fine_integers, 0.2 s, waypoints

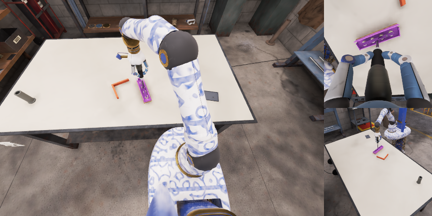R 540 252 178, 2 -4 -100, 84 -54 3, 23, tips 0 -20 146, 16 9 146, -17 9 147. Base. Camera 6 148 700, 48 -2 -88, -5 -100 0
54008,25172,17827,27223,14855,-69,2265,0,-1982,14585,1638,894,14607,-1726,905,14662,0,0,0

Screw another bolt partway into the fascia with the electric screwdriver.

53920,25236,17698,27200,14846,-111,809,-200,302,13377,-469,-292,13306,1085,-1180,12461,0,0,0
